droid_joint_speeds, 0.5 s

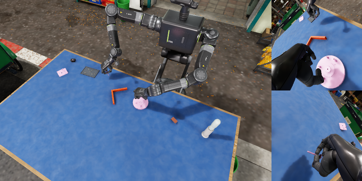R joints -45 113 13 115 41 -55 114, 424 -461 48, 1 1 -100, 70 -71 0, 0, tips 17 37 105, 19 52 108, 7 44 66, -10 41 59, -21 41 54. L joints 76 5 -71 55 97 -66 -53, 543 -88 85, -2 -6 -100, 6 100 -6, 18, tips 17 -24 106, 17 -70 107, 6 -44 74, -10 -40 66, -21 -39 60. Torso joints 253. Base. Camera 1137 177 1065, -52 -27 -81, -44 90 -1

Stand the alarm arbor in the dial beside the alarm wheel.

[0.06, -0.02, -0.02, 0.02, 0.03, -0.02, -0.04, 1.00, 0.000, 0.000, 0.000, 0.000, 0.000, 0.000, 0.000, 0.000, 0.000, 0.000, 0.000, 0.000, 0.000, 0.000, 0.000, 0.00, 0.00, 0.00, 0.00, 0.00, 0.00, 0.00, 0.82, 0.000, 0.000, 0.000, 0.000, 0.000, 0.000, 0.000, 0.000, 0.000, 0.000, 0.000, 0.000, 0.000, 0.000, 0.000, 0.000, 0.000, 0.000, 0.000]
